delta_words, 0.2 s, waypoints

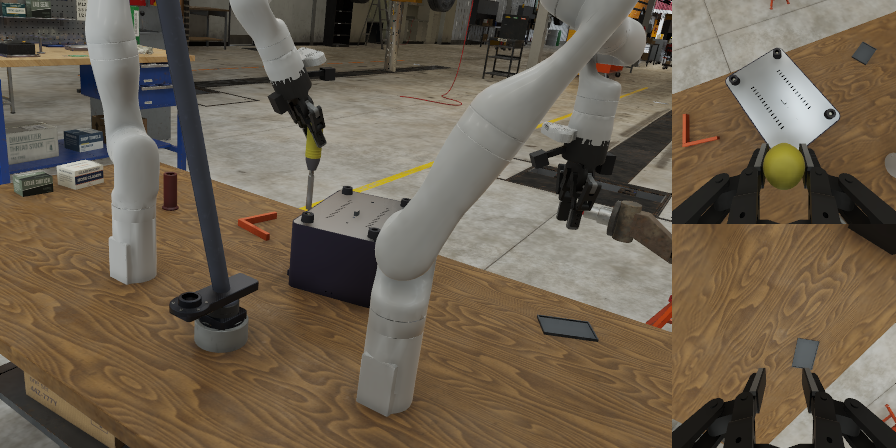R 474 335 1073, 0 100 0, -5 0 100, 41. L -22 273 1265, 43 87 26, 52 0 -86, 34. Camera 627, 3 35 94, 100 -10 0

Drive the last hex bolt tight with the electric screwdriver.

R right 0 tipaway 0 L right 10 away 3 tipaway 0 close 33
